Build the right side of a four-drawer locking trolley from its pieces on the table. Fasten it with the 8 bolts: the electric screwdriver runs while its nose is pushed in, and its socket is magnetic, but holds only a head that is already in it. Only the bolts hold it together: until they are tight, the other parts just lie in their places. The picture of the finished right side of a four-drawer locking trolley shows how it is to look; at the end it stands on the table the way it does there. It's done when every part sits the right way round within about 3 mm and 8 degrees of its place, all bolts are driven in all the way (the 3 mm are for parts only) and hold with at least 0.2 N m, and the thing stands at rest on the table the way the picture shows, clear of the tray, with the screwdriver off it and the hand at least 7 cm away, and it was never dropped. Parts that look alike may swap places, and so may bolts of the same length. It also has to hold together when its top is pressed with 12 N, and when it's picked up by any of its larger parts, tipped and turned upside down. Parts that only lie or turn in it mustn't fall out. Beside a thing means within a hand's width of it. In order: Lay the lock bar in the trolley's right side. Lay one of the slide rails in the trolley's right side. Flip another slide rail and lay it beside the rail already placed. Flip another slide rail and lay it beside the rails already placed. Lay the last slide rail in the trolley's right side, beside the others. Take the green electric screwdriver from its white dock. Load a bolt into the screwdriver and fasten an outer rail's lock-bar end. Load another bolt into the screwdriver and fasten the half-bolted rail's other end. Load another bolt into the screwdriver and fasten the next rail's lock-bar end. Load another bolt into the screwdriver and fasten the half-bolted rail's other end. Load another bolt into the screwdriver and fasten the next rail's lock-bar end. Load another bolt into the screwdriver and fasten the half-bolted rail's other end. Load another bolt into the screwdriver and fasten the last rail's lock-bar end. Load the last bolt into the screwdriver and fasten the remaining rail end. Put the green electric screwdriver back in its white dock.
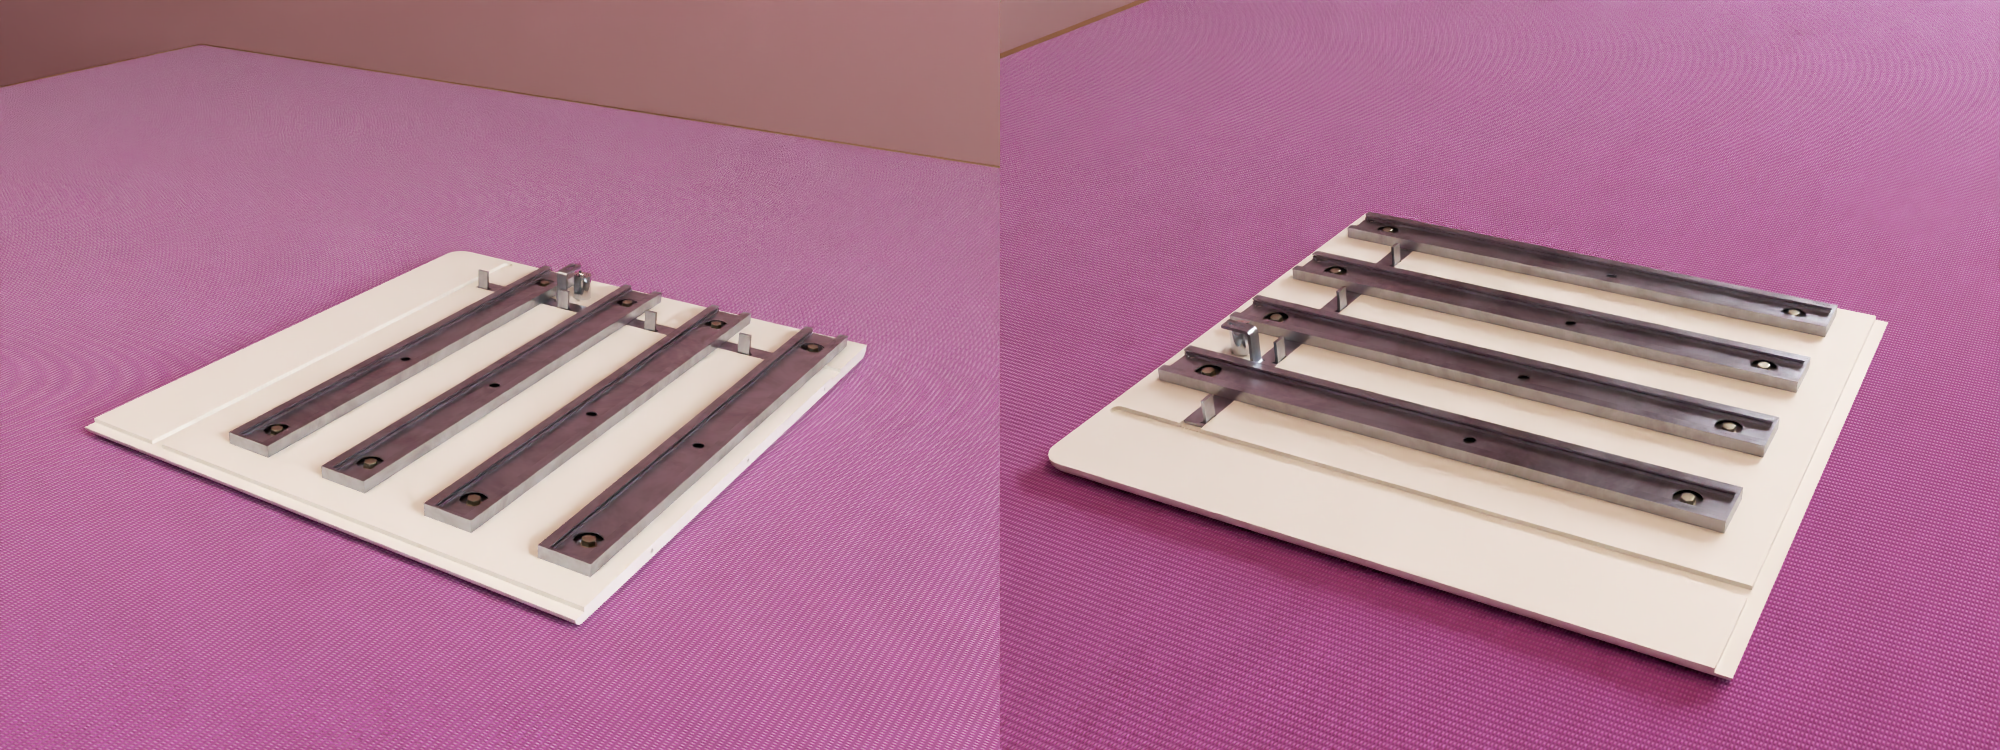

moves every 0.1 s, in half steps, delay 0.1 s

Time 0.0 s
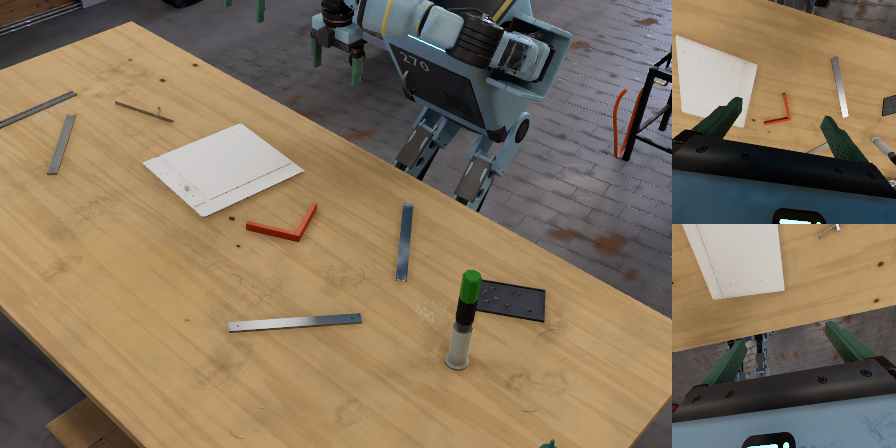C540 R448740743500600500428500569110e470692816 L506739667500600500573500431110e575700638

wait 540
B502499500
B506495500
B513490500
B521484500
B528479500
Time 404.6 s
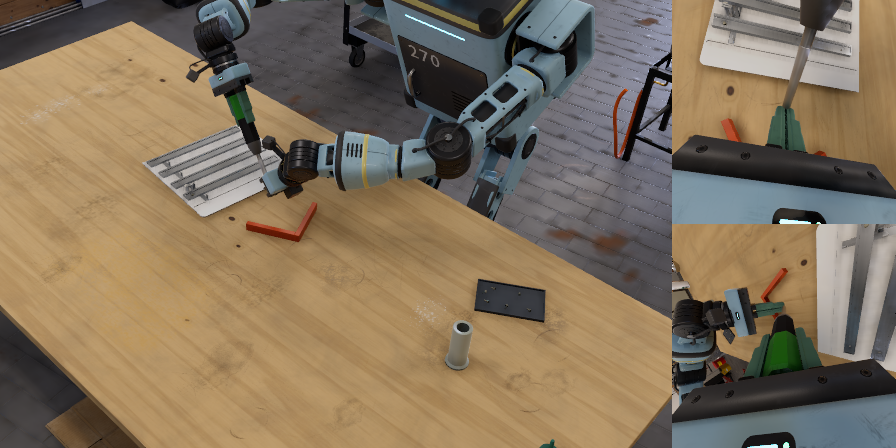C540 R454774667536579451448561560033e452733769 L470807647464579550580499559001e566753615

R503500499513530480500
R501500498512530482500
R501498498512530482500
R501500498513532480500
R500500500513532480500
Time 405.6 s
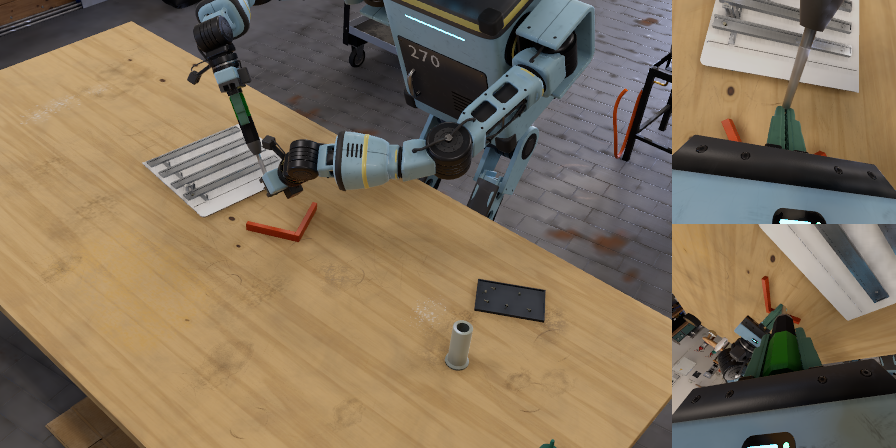C540 R455774667536579451508549587033e452731769 L470807646464579550580499560001e566753615

hold
R501498498
R501498498500502500500
L502498501
hold
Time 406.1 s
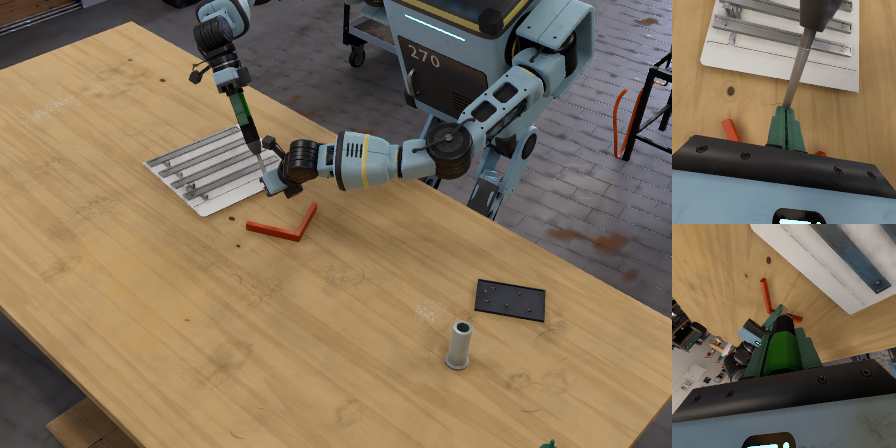C540 R455773667536580452513547587033e452731769 L470807647464579550580499560001e566753615

hold
hold
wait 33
L499500502500500500514
L499500502500500500509
hold
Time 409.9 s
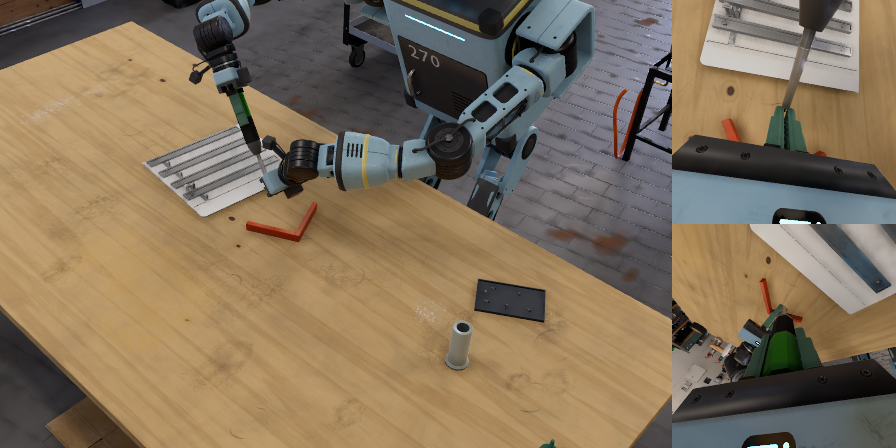C540 R455774667536580451513547587033e452731769 L470807647464579550580500560010e566753615

hold
hold
R498492504 L505494496
R495484509 L507486490
R493474517499498502500 L515478481500498500500
R492470523501496503500 L524476476501496498500
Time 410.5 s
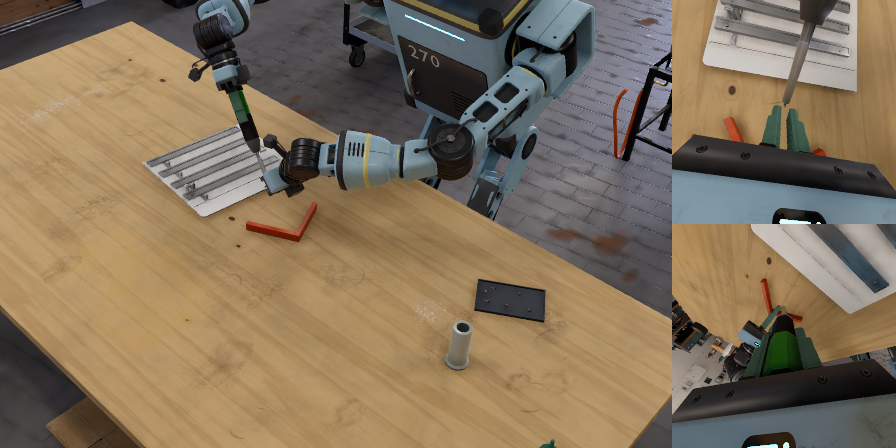C540 R454771669536580452512547587033e452730770 L471805645463579549580499560010e568752612

R499474527505490507500 L538482471503484495500
R509484530510482515500 L554490467505470491500
R521492534516474522500 L571500461508458489500
R524492540516470525500 L582504453510452485500
R527490544517468527500e499478502 L588506449508448484500
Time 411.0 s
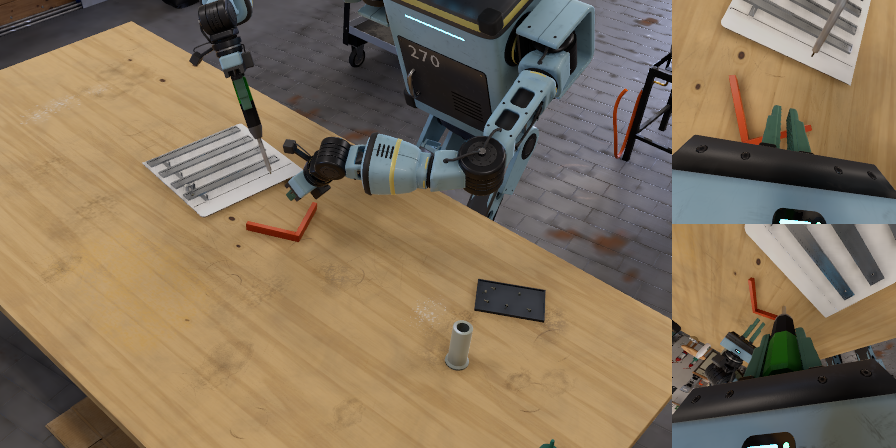C540 R457767678530589467489538592033e452727772 L487803635457580542558490580010e586752597

R526488545517468527500 L589506448508446484500
R524488544518468526500 L592508447511446483500
R522488544520468526500 L591508444511446483500
R520490540520468526500 L591506444509446482500
R518496534518470526500 L592504447509446482500
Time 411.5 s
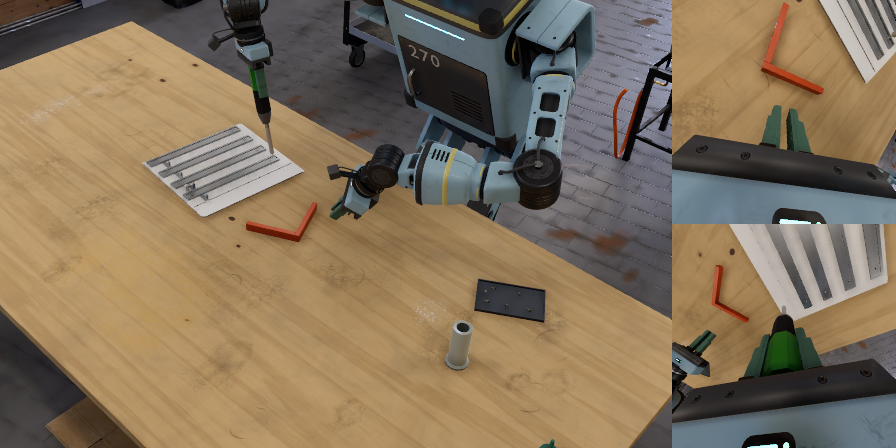C540 R462765690512599490455515588033e452722771 L512804620452584525510477597010e612750587

R514502528515474519500 L592506447509446482500
R511506522510480515500 L593506445509446482500e584484491
R509522516507488508500 L594506448511446483500
R510536512503496504500 L592506451511446483500
R506542506 L593506450509446482500
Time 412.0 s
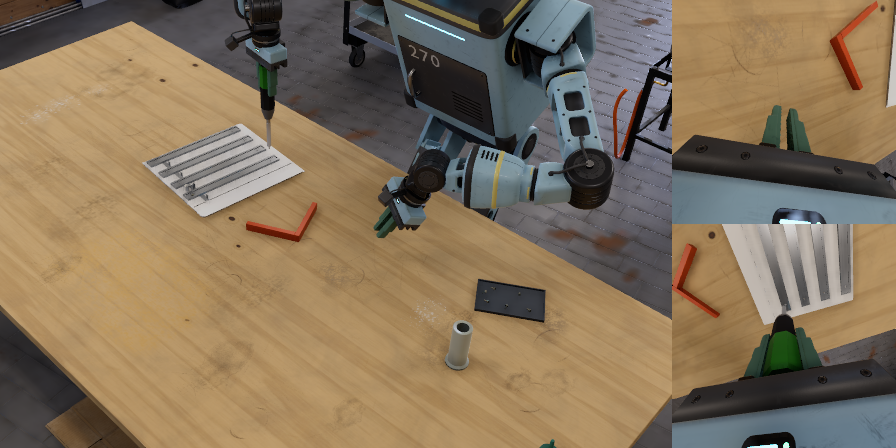C540 R466770695501600499441501581033e452723771 L537806606457590510458471586010e635747586

R501536503 L594506451508446484500
R501524503 L596506447508446484500e573470507
R502510501e500498500 L598508448509446482500
L597506445509446482500
R500496500 L596506447509448482500
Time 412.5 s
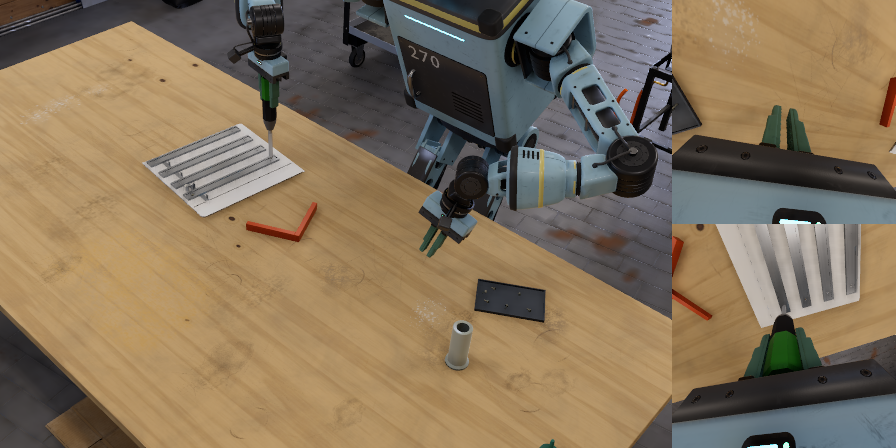C540 R466776696501600499441501581033e452725772 L563807592470595498418475551010e655739589

L598508448509448482500
L598506448508446484500
L596506451508446484500
L595506453509446482500
R500498500502500501500 L595504453509446482500
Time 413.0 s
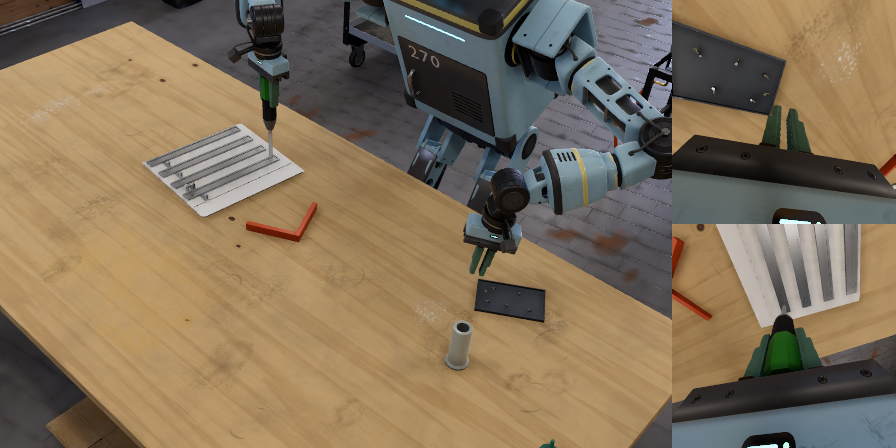C540 R466776696501600499441501581033e452725772 L589809579486599496401487503010e669732594

L593502452508448484500
L583504458508454486500
L568510466508460486500
L547518475506472489500
L529526484503486495500
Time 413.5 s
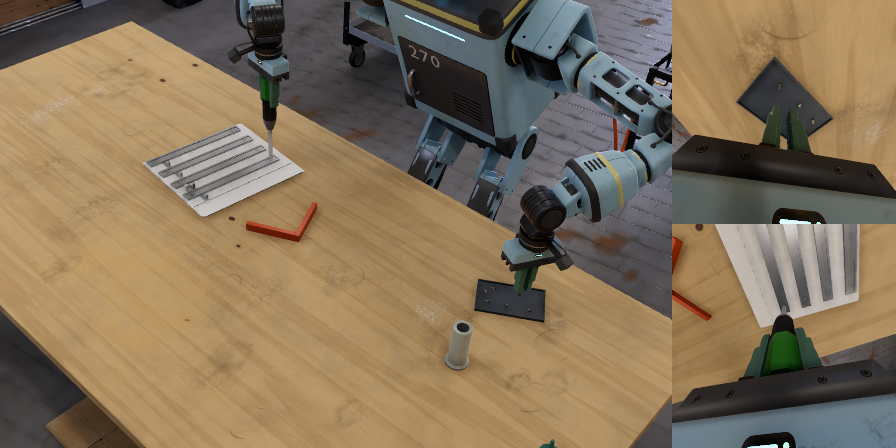C540 R466776696500600500441500581033e452725771 L609811569500600500407500463010e675728598

L515530492501494498500
L507532499
L502524501
L500514500
L500506500
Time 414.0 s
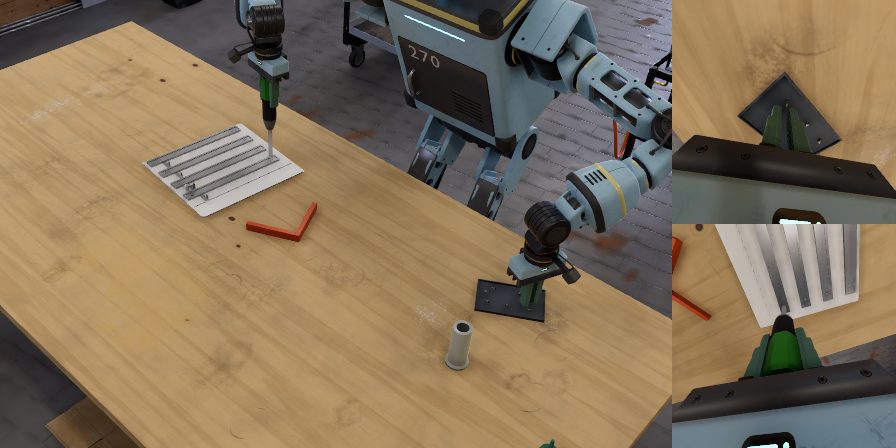C540 R466776696500600500441500581033e452725771 L611818568501600501408501461010e674730597

hold
hold
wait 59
R500500500 L500500500500498500500
R500504500 L498502499500494500500
R500506500 L499504497500492500500
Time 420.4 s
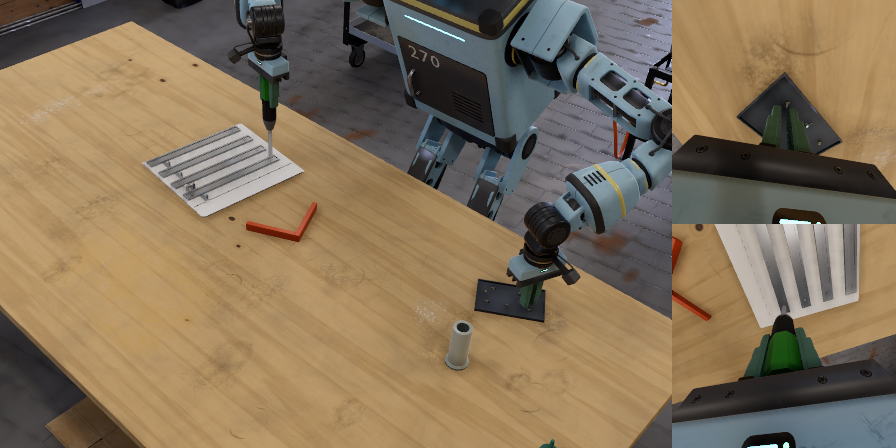C540 R466776696500600500441500581033e452725771 L611818568501600501409501459010e674730597

R500506500 L499504497499490502500
R502504501 L498504499
L498506499
R500500500 L498508499
L501508498
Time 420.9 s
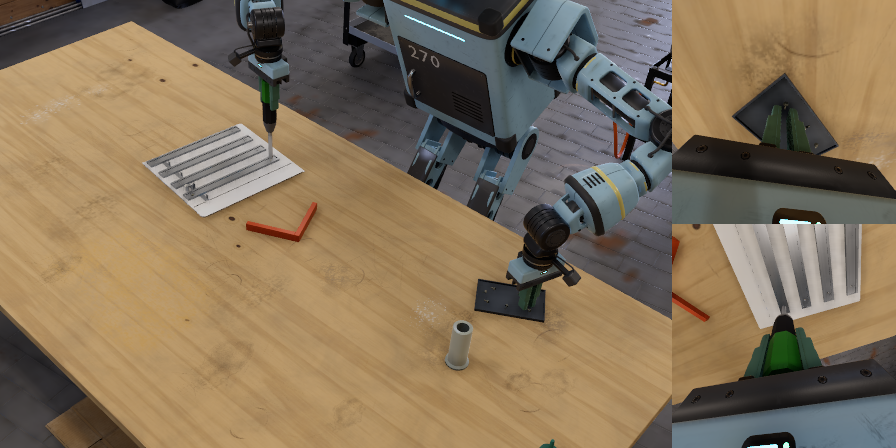C540 R466778696500600500441500581033e452725772 L611820567500600501411500455010e673731597

L501506498
R500500500 L500506500
hold
R502502501
hold
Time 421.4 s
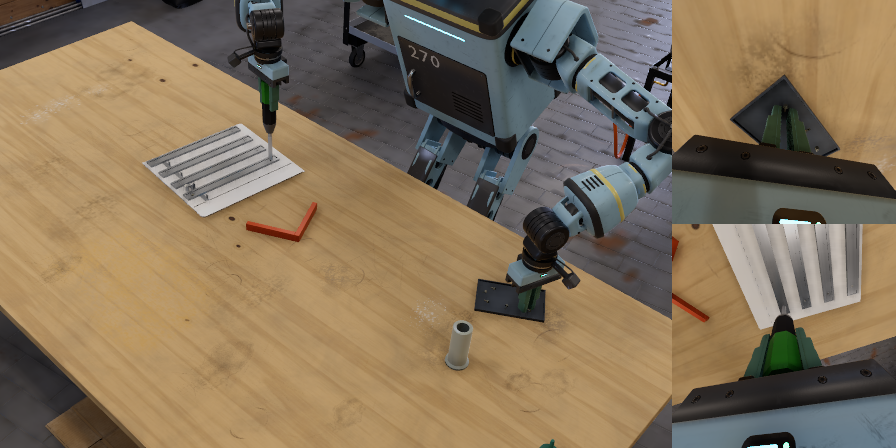C540 R466779696500600500441500581033e452726772 L611821567500600501411500455010e673731597

hold
hold
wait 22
L500500500500498500490
hold
hold
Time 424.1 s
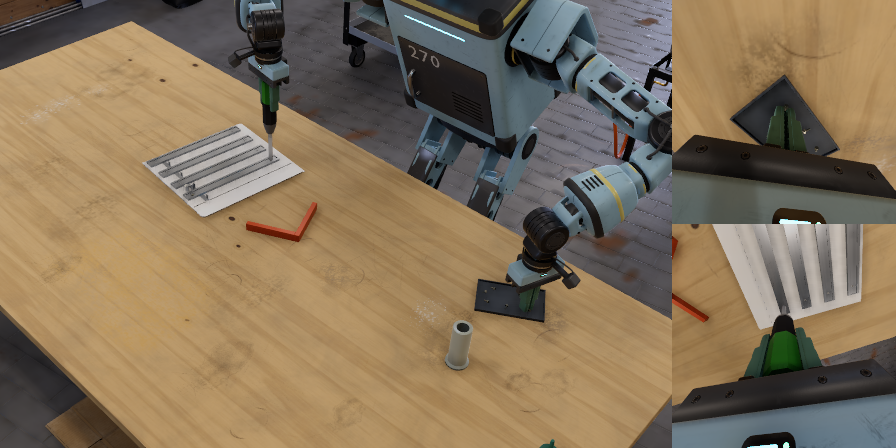C540 R466779696500600500441500581033e452726772 L611821567500600500411500454002e673731597

hold
R500498500 L500498500
R500502500 L500490500
R500506500 L500480500
R500510500 L500470500
R500510500 L494464503500504500500
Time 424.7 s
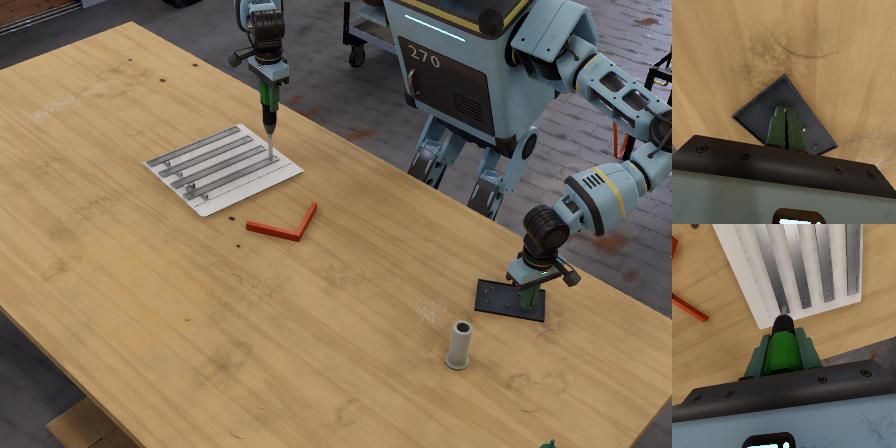C540 R466779696500600500441500581033e452726772 L611818567500600500411500454002e674730597

R500510500 L475462514498516504500
R501510503 L453462525495530509500
L430460533492542511500e489496492
R498508504 L416462543491548513500
R499508502 L408468546492552516500
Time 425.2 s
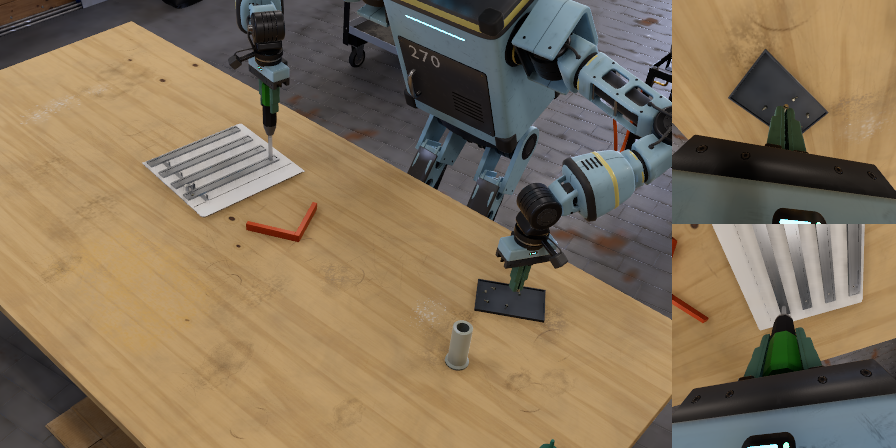C540 R466780696500600499441501581033e452726772 L599808573493600496403492478002e672729596

R500510500 L406478549492554516500
L404484549491554518500
L403492550491552518500
L406498549492552516500e449526477
R501508503 L407502550490554515500
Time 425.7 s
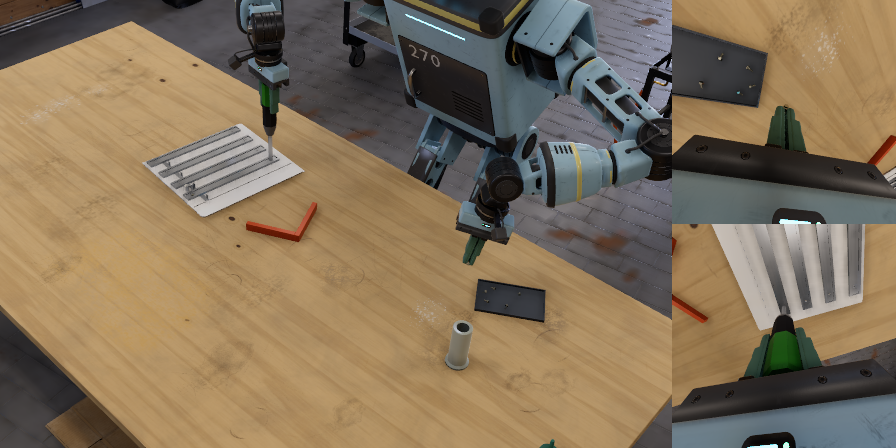C540 R466780696500600500441500581033e452726772 L573803586476597496407478528002e661736590

L406502549490554515500
L403502555492552516500
R499510502 L403504555491552518500e431528486
L405504556491552518500
L406504554492552516500
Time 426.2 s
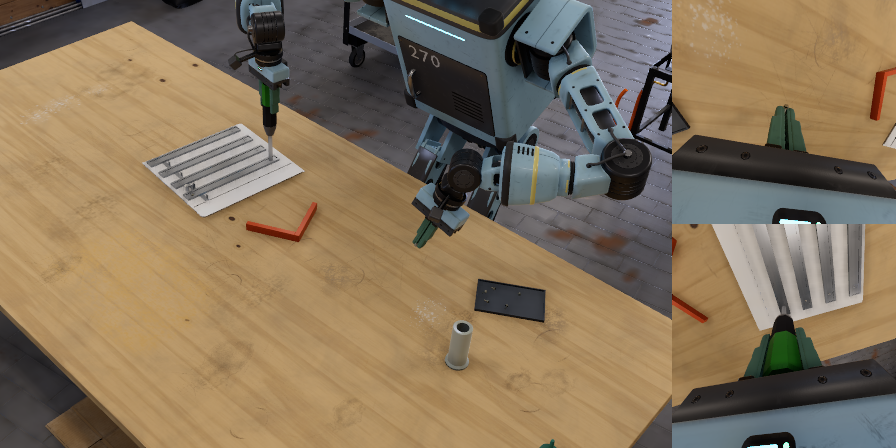C540 R466780696500600500441501581033e452726772 L548804600462592503436471571002e642744586

L406506554492552516500
L406504552491552518500
R499510502 L409502551489552517500e418514501
L408502553490552515500
R499510502 L406502554492554516500
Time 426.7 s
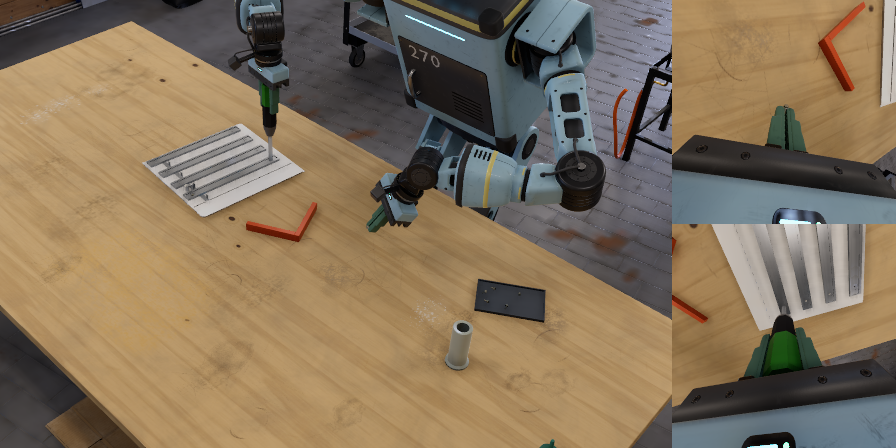C540 R466781696500600500441501581033e452726772 L523805615453587516482472594002e620750586

L409506556492554516500
R500510500 L411506557491552518500
R502510501 L412504555491552518500
R501510503 L412504555490552515500
L413504553490552515500
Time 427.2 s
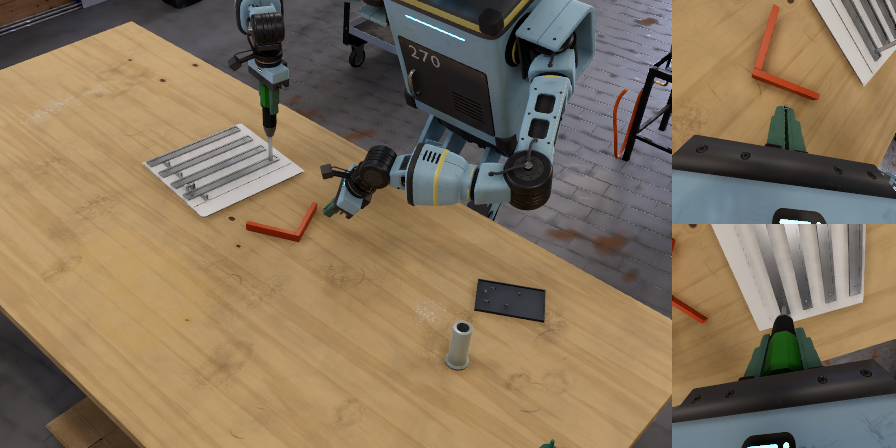C540 R466781696500600500441500581032e452727772 L498806630453582534533481592002e595753593

R501512503 L413504553489552517500
L416502551491550518500
L423500547492546514500
L438502535492538511500
L452500526493528510500
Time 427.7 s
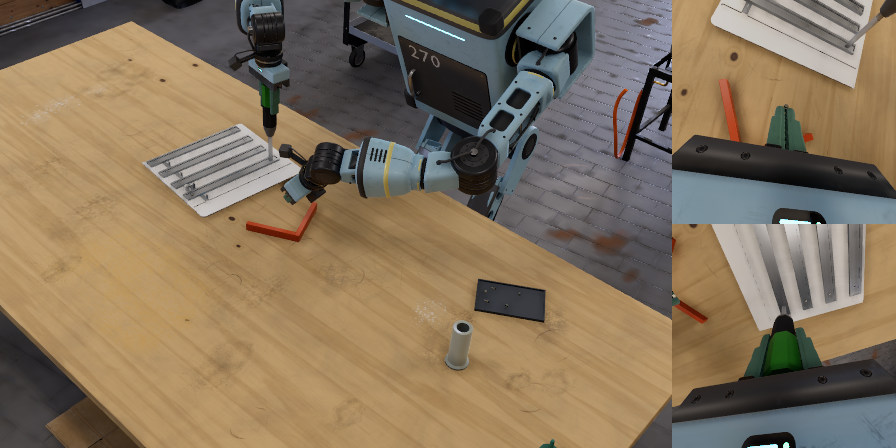C540 R466781696500600500441500581033e452727772 L476807644461579548572494569002e572754609

L466502516496518507500
L479502509498510504500
hold
hold
L498500499
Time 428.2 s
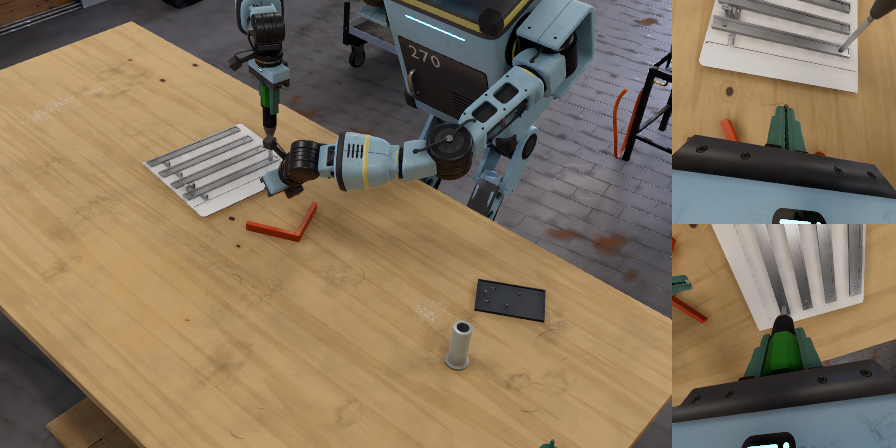C540 R466781696500600500441500581033e452727772 L470807647463578550580499560002e566753614

L498500499
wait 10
R499508502
R499502502
R499496502
R500494500
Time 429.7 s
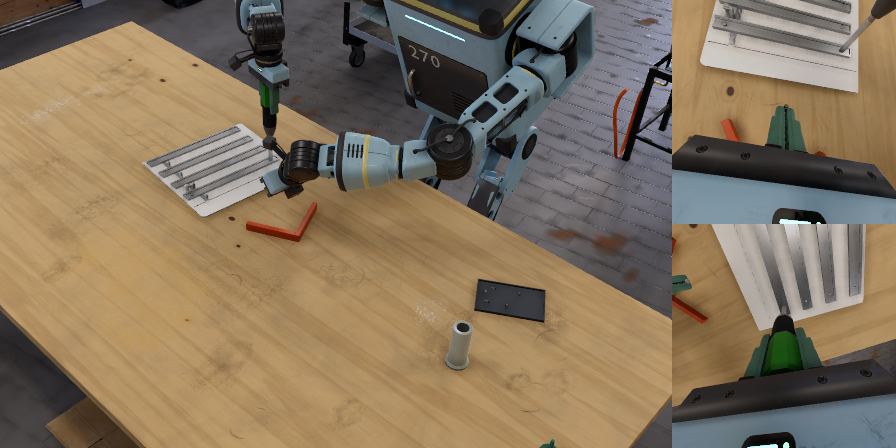C540 R466780696500600500441501581033e452726772 L470807647463578550580499560002e566753614

R500492500
R500490500
R500484500
R500480500
R501470498
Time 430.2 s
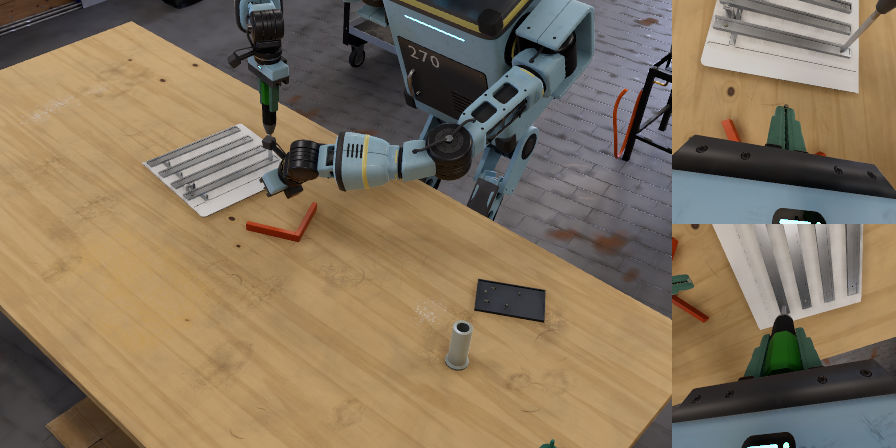C540 R466778696500600500441500581033e452726772 L470807647463578550580499560002e566753614

R498454499
R489450494492494498500
R480460487482488495500
R474476484475482491500
R472490480469476490500
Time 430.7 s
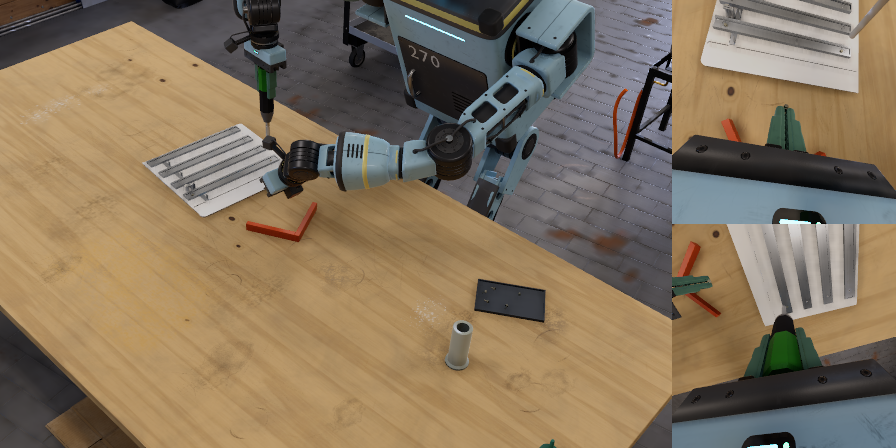C540 R463768694503600491436509577033e453723775 L470807647463578550580499560002e566753614

R470498480467474489500
R470500480464474490500
R468500479464474490500
R467502480464474490500
R467502480464474490500
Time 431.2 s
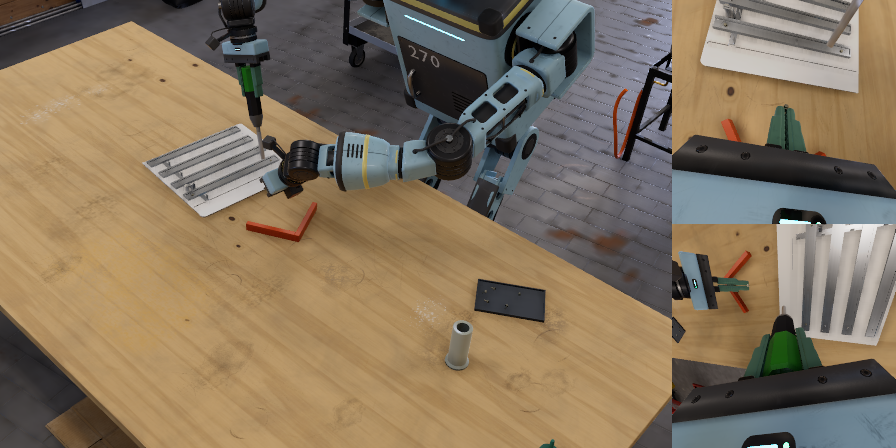C540 R455768688519591463423537552033e457724784 L470807647463578550580499560002e566753614

R467502480466474491500
R469500481467474489500
R471500482465474488500e498508492
R477502483468478492500
R485504481476482494500
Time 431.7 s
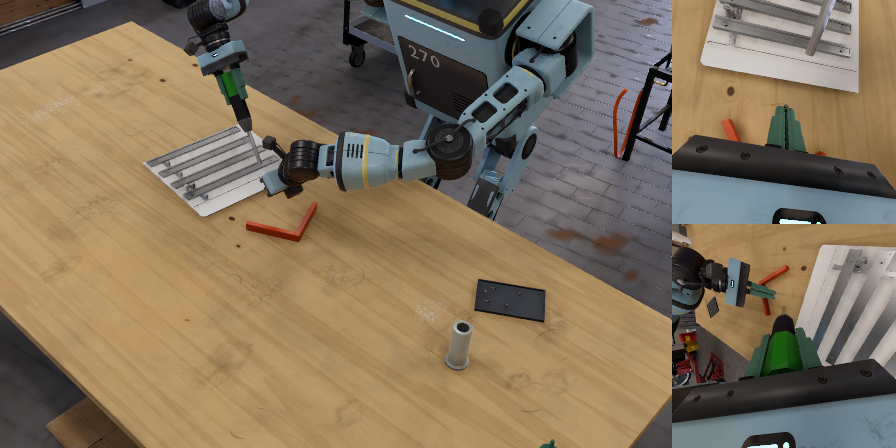C540 R446768683539573443419557517033e457727784 L470807646463579550580499560002e566752615

R496510478484488496500
R502514474
R507514479
R507508488
hold
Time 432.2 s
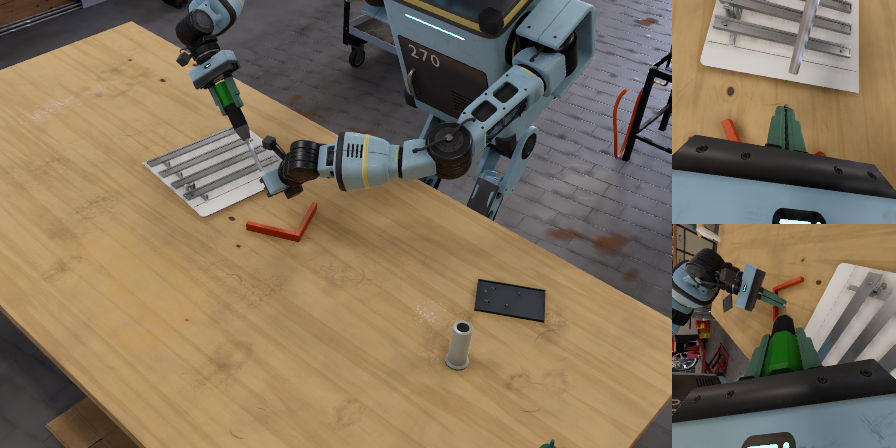C540 R446772677545566440420559506033e455730779 L470807647463578550580499560002e566753615

hold
R500498500
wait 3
R500498500498498499500
hold
hold
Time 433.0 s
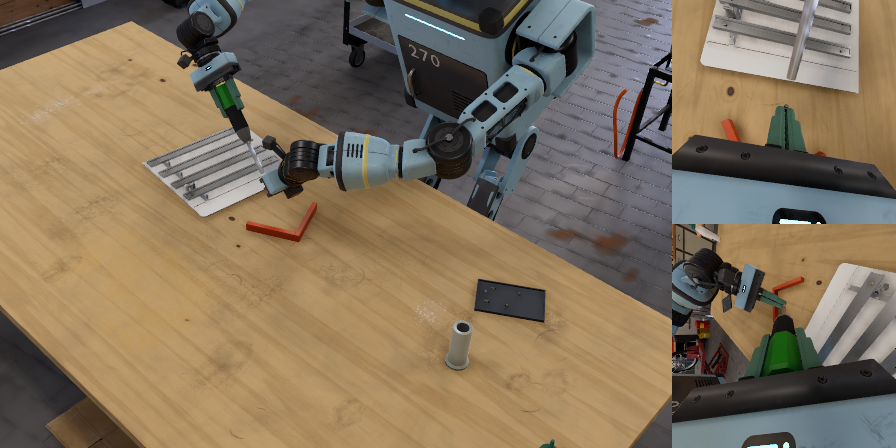C540 R446772676545566440420560505033e455731779 L470807647463578550580499560002e566753615

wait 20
R503500499
R505506496
R509514491
R513518489
R514520487
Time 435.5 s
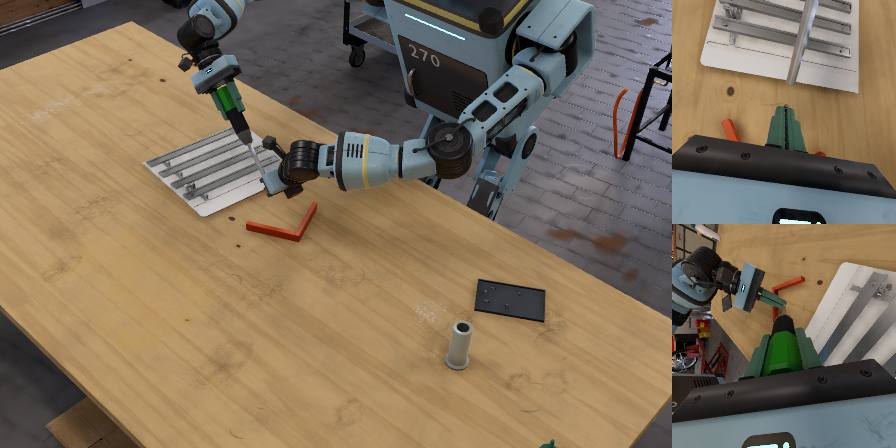C540 R447775675545566440420560505033e455732778 L470807647463578550580499560002e566753615

R511518488
R508514489
R506508494 L500498500
R505504496
R505500496
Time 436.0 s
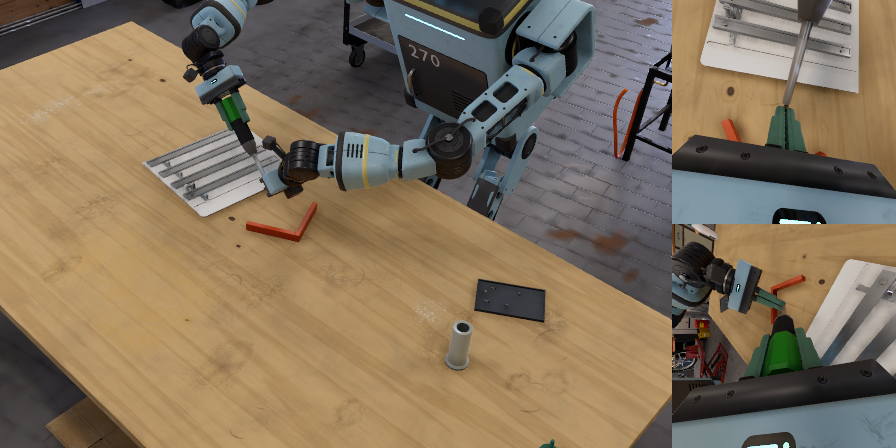C540 R450779672545566440420560505033e455734776 L470807647463579550580499560002e566753615

R505500496
R505498496
R505498496
hold
R503496495503502499500
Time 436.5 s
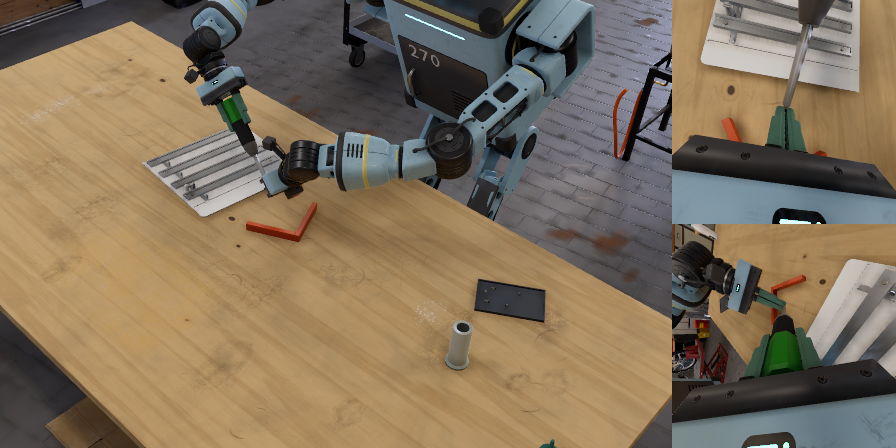C540 R450779672545566440420560505033e455734776 L470807646464579550580499560002e566753615

R505492491507506499500
R508490489513510500500
R512486486519514499500 L500496504
R514482482526516498500
R513480480528518499500
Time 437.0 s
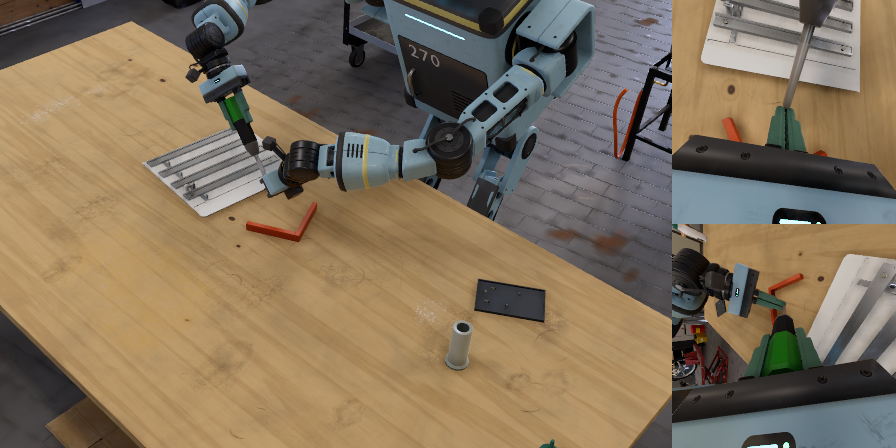C540 R452776669541573446421559519033e453731772 L470808646464579549580499560002e566753615

R512482482527522496500e488478467
R507492490521526491500
R504500497515530485500
R500502500512532482500
R500500500515532481500
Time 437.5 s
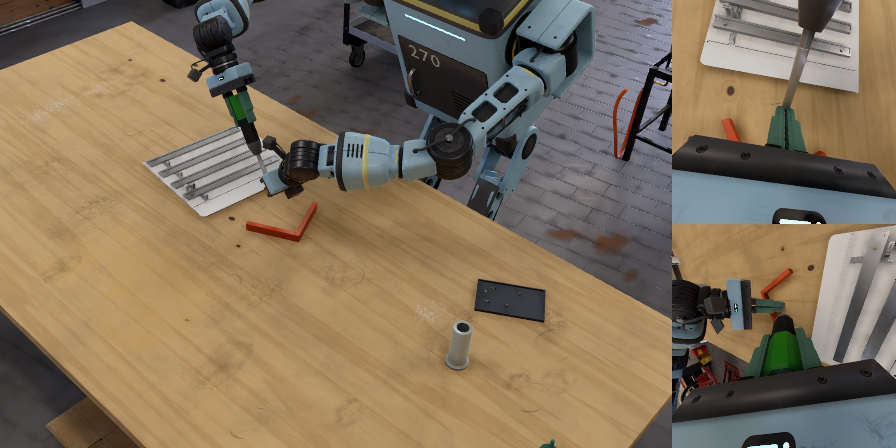C540 R454773667536580453434558548033e452728768 L470807646464579550580499560002e566753615

R501500498514532482500
R501502498514532482500
R500502500514532482500
R500500500514532482500
R500500500514530482500
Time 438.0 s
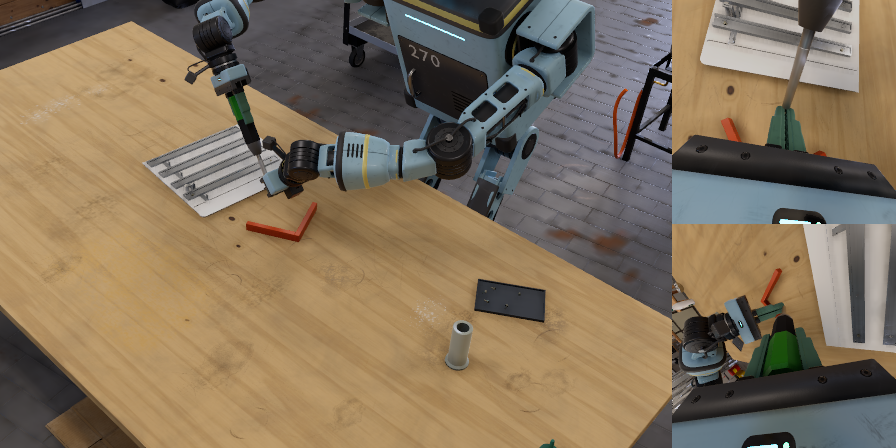C540 R454773667537580453462559571033e452728768 L470807646464579550580499560001e566753615

R500500500514532482500
R501500498514532482500
R500500500514532482500
R500502500514530482500e498492499
R501502498510526485500
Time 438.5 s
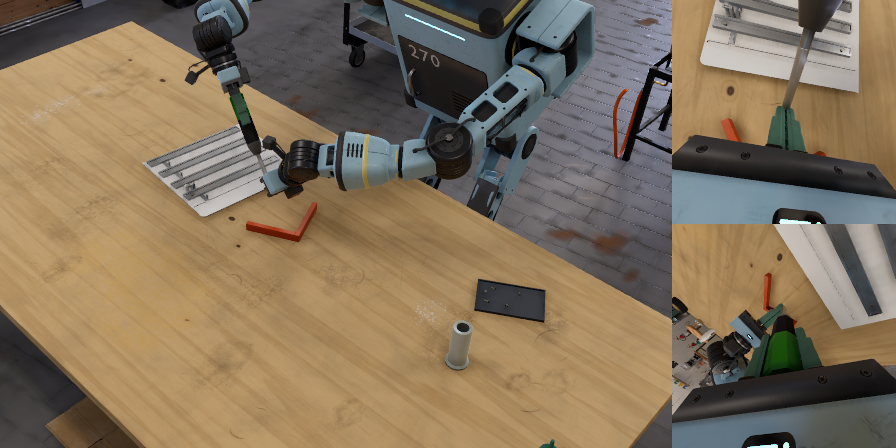C540 R454773667537580453495552585033e451727768 L470807647464579550580499560001e566753615

R501500498508520489500
R501498498506514492500
R501500498505508496500
R503500499501504498500
R502500501500502500500
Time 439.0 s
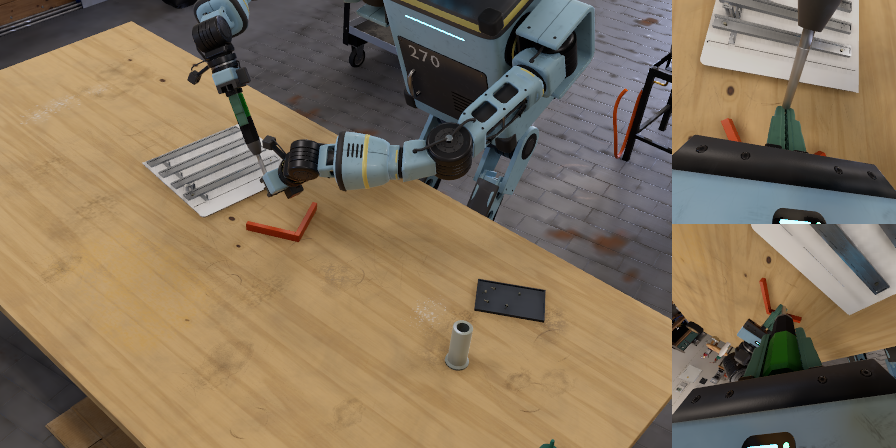C540 R454773667537580453512546588033e451726767 L470807647464579550580499560001e566753614

hold
R501500498
hold
hold
hold
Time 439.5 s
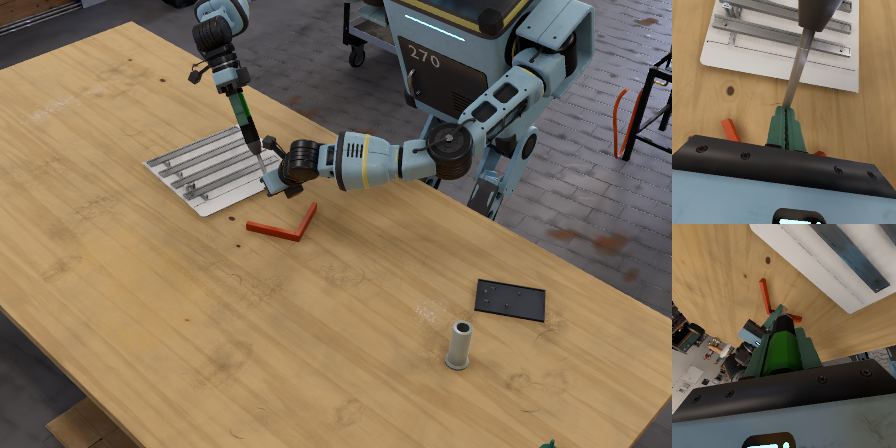C540 R454773667537580453513546588033e451726768 L470807647464579550580499560001e566753614

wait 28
L499500502500500500514
L499500502500500500508
hold
hold
R500498500 L503498499
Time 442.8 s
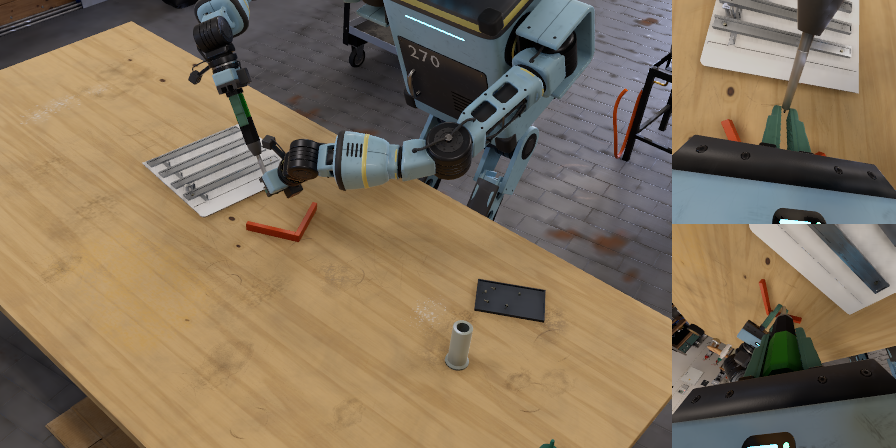C540 R455774667536581453512545588033e451726767 L470807647464579550580499560010e566753615

R495488504 L506492492
R493480510 L512484486
R484472517501500503500 L518478478
R478470516503496504500 L528478474501494498500
R468476510506488510500 L544486469501482494500
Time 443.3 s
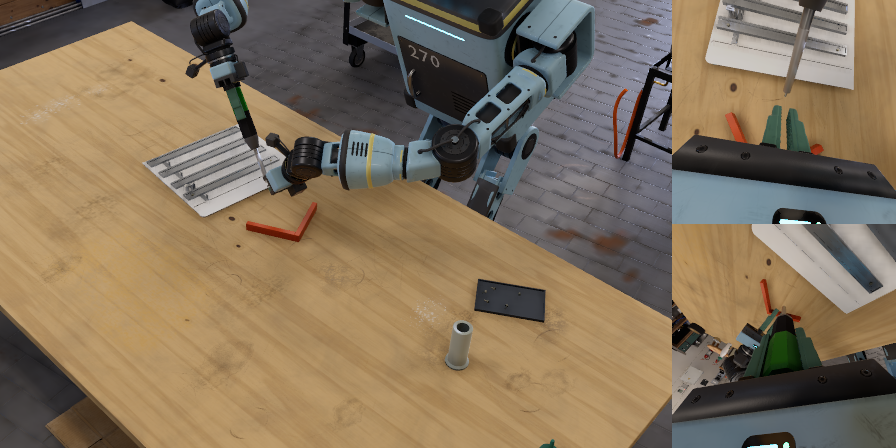C540 R451769669536581454511545589033e451725769 L473803643463579549579499561009e570751609

R458484502511478517500 L562496465501472489500
R446490496516472522500 L581502459503464486500
R433492494516470525500 L592504456504458484500
R426492495517468527500e493476433 L596504456505456482500e592486442
R425492496516468529500 L596504456505456482500
